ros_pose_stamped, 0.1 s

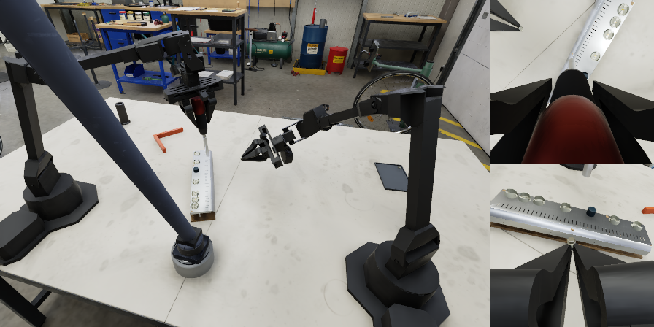R 307 -48 109, -32 82 -47, 84 48 27, 2. L 260 64 247, 3 -8 -100, -72 69 -8, 35. Camera -310 -211 571, 77 20 -60, 26 -97 1
right_pose: {position: {x: 0.3069, y: -0.0484, z: 0.1094}, orientation: {x: -0.369, y: -0.774, z: -0.352, w: 0.375}}
right_gripper: {position: 0.0017}
left_pose: {position: {x: 0.2602, y: 0.0642, z: 0.2474}, orientation: {x: 0.392, y: -0.919, z: 0.042, w: 0.001}}
left_gripper: {position: 0.0346}

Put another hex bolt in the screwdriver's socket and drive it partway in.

right_pose: {position: {x: 0.2917, y: -0.0125, z: 0.1131}, orientation: {x: -0.418, y: -0.730, z: -0.332, w: 0.426}}
right_gripper: {position: 0.0000}
left_pose: {position: {x: 0.2601, y: 0.0645, z: 0.2473}, orientation: {x: 0.392, y: -0.919, z: 0.041, w: 0.001}}
left_gripper: {position: 0.0235}
